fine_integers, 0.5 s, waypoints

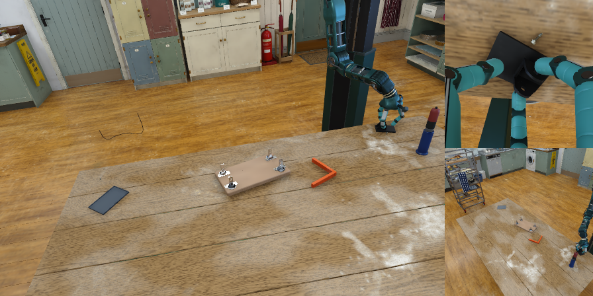R 89 381 36, -1 0 -100, 61 -79 -1, 43, tips 0 -29 151, 26 15 152, -26 15 152. Base. Camera 1447 1013 870, -43 -70 -56, -81 58 -11
8889,38134,3562,-29663,-10180,68,4307,0,-2903,15137,2603,1503,15206,-2635,1521,15234,0,0,0

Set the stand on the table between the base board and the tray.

8973,38198,3558,-29662,-10182,69,3775,0,-2661,15246,2305,1377,15216,-2428,1348,15245,-1,0,-1
